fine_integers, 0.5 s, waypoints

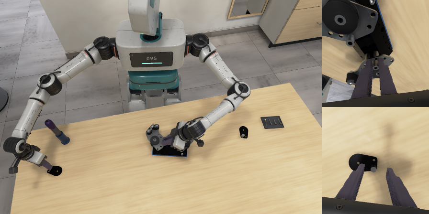R 538 -562 57, 1 0 -100, -34 -94 0, 50. L 449 51 96, -18 -50 -85, 94 -33 -1, 14. Base. Camera 892 23 1114, -54 1 -84, 4 100 -1
53849,-56207,5673,30926,-5430,99,4986,44856,5131,9601,22396,15943,-6477,1382,0,0,0

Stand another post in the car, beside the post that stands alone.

53826,-56184,5721,30925,-5429,99,4986,44999,4866,9216,22391,15947,-6481,39,-61,-1,-2
